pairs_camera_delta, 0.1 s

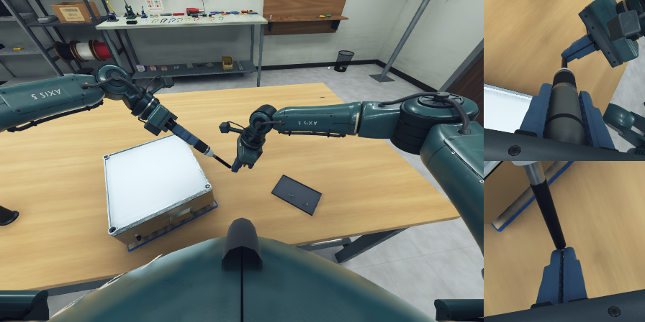R -22 22 588, -38 62 69, -1 -74 67, 2. L -144 -62 496, 64 52 56, 49 28 -83, 29. Base. Head 0 48. Camera 529, 0 -67 -74

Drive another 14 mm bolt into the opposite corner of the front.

R: position x=+0 y=+0 z=-1 rotation rx=+0.0 ry=-0.1 rz=+0.1 grip=-2 | L: position x=+1 y=+0 z=+0 rotation rx=+2.0 ry=+0.6 rz=+1.4 grip=-14 | base forward=+0 left=+0 turn_left=+0.0
